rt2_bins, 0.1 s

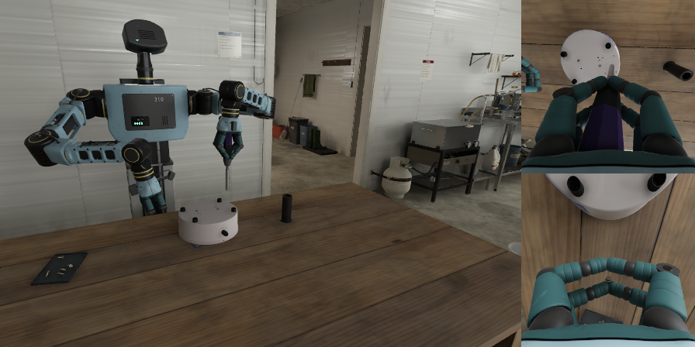R 474 -47 882, -3 18 -98, 99 15 -1, 0, tips 19 -6 107, 19 4 106, -19 6 107, -19 -5 107. L 437 213 1051, 0 -9 -100, -2 100 -9, 0, tips 19 7 128, 19 -9 129, -19 -9 129, -19 9 129. Base. Camera 1443 -146 1320, -86 42 -30, 43 90 2

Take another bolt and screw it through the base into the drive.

0 128 142 128 128 128 128 255 128 128 128 128 128 128 128 128 128 128 128 128 128 128 128 128 128 128 255 128 128 128 128 128 128 128 128 128 128 128 128 128 128 128
